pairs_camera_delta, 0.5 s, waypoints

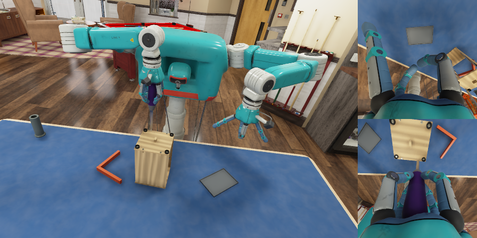R -99 -74 728, -8 83 56, -67 -46 58, 25, tips 0 -20 123, 18 0 123, 0 19 122, -19 0 123. L 225 60 727, -11 83 55, -27 51 -82, 4, tips 0 9 111, 90 0 114, 0 -9 111, -97 0 108. Base. Camera 695, 11 -83 -55

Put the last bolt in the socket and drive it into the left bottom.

R: position x=+0 y=+5 z=+3 rotation rx=+0.2 ry=+0.0 rz=+0.1 grip=-15 thumb thumb_x=+0 thumb_y=+20 thumb_z=-11 index index_x=-28 index_y=-5 index_z=-17 middle middle_x=-1 middle_y=-27 middle_z=-17 ring ring_x=+31 ring_y=-4 ring_z=-19 | L: position x=+0 y=+0 z=+0 grip=+1 thumb thumb_x=+0 thumb_y=-1 thumb_z=+0 index index_x=+4 index_y=+0 index_z=-3 middle middle_x=+0 middle_y=+0 middle_z=+0 ring ring_x=+1 ring_y=+0 ring_z=+0 | base forward=+0 left=+0 turn_left=+0.0
